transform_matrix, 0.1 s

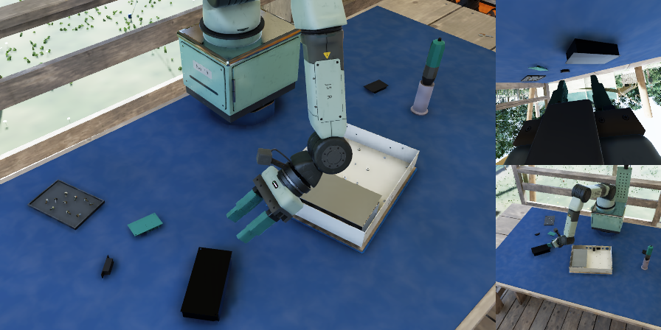R 406 -362 107, -27 -75 -60, 94 -34 0, 46. Camera 876 -760 830, -55 49 -68, 67 74 0
matrix: 0.202 0.941 -0.271 0.406 0.562 -0.338 -0.755 -0.362 -0.802 0.000 -0.597 0.107; gripper: 0.046

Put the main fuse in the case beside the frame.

matrix: 0.240 0.908 -0.343 0.381 0.522 -0.419 -0.743 -0.411 -0.818 -0.001 -0.575 0.107
